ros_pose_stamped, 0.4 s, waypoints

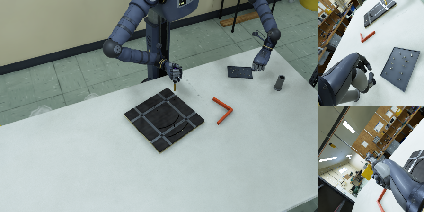R 415 -240 224, 79 60 12, 58 -80 16, 0, tips 67 94 80, 22 35 69, 6 30 60, -11 27 57, -28 41 72. L 557 189 73, 0 0 -100, -22 97 0, 1, tips 17 -35 106, 18 -59 108, 6 -44 74, -10 -40 66, -21 -39 59. Base. Camera 1246 -1119 1369, -49 41 -77, 64 77 0
right_pose: {position: {x: 0.4146, y: -0.2397, z: 0.2239}, orientation: {x: -0.611, y: -0.259, z: -0.726, w: 0.180}}
right_gripper: {position: 0.0000}
right_thumb: {thumb_x: 0.0671, thumb_y: 0.0944, thumb_z: 0.0799}
right_index: {index_x: 0.0216, index_y: 0.0354, index_z: 0.0688}
right_middle: {middle_x: 0.0056, middle_y: 0.0303, middle_z: 0.0603}
right_ring: {ring_x: -0.0109, ring_y: 0.0269, ring_z: 0.0567}
right_little: {little_x: -0.0278, little_y: 0.0413, little_z: 0.0721}
left_pose: {position: {x: 0.5567, y: 0.1888, z: 0.0733}, orientation: {x: -0.113, y: 0.994, z: 0.001, w: 0.002}}
left_gripper: {position: 0.0010}
left_thumb: {thumb_x: 0.0174, thumb_y: -0.0351, thumb_z: 0.1060}
left_index: {index_x: 0.0182, index_y: -0.0585, index_z: 0.1080}
left_middle: {middle_x: 0.0062, middle_y: -0.0436, middle_z: 0.0743}
left_ring: {ring_x: -0.0099, ring_y: -0.0399, ring_z: 0.0660}
left_little: {little_x: -0.0211, little_y: -0.0386, little_z: 0.0595}
base: {forward: 0.0000, left: 0.0000, turn_left: 0.000}

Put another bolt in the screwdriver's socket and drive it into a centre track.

right_pose: {position: {x: 0.3904, y: -0.1623, z: 0.2277}, orientation: {x: -0.611, y: -0.260, z: -0.726, w: 0.180}}
right_thumb: {thumb_x: 0.0640, thumb_y: 0.0960, thumb_z: 0.0801}
right_index: {index_x: 0.0217, index_y: 0.0359, index_z: 0.0654}
right_middle: {middle_x: 0.0053, middle_y: 0.0324, middle_z: 0.0586}
right_ring: {ring_x: -0.0117, ring_y: 0.0285, ring_z: 0.0539}
right_little: {little_x: -0.0279, little_y: 0.0412, little_z: 0.0705}
left_pose: {position: {x: 0.5565, y: 0.1889, z: 0.0730}, orientation: {x: -0.113, y: 0.994, z: 0.001, w: 0.002}}
left_thumb: {thumb_x: 0.0173, thumb_y: -0.0354, thumb_z: 0.1064}
left_index: {index_x: 0.0183, index_y: -0.0580, index_z: 0.1080}
left_middle: {middle_x: 0.0061, middle_y: -0.0441, middle_z: 0.0742}
left_ring: {ring_x: -0.0098, ring_y: -0.0399, ring_z: 0.0658}
left_little: {little_x: -0.0209, little_y: -0.0386, little_z: 0.0595}
